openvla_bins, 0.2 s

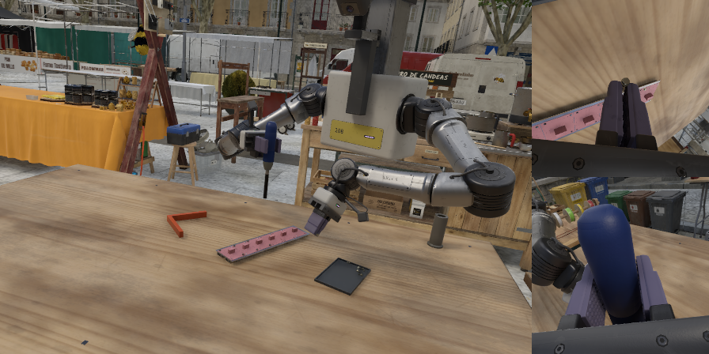R 14 -87 1037, 49 27 -83, -87 7 -49, 32. L 126 139 1003, -54 84 -5, -57 -42 -71, 3. Base. Camera 501, 9 -96 -28

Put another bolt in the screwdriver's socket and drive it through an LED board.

128 128 128 128 128 128 0 116 122 143 79 188 140 15 128 128 128
